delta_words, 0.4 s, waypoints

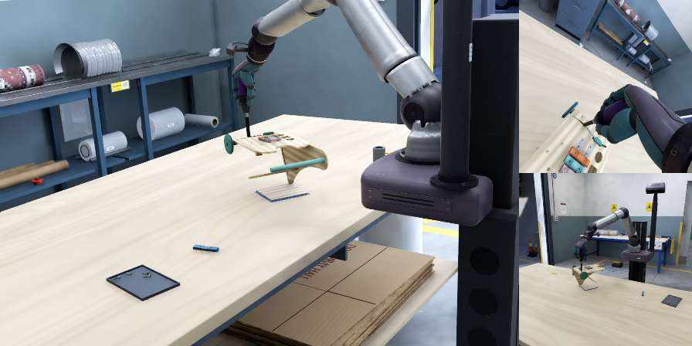R -65 345 1928, 2 100 2, -58 -1 81, 26, tips 15 25 124, 21 66 125, 3 66 125, -12 61 122, -28 62 109. Base. Camera 622, -2 28 96, 100 6 0

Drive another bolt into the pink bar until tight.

R right 38 up 32 near 28 ccw 1 close 15t504534487i499479493m502489496r500500500l500500500
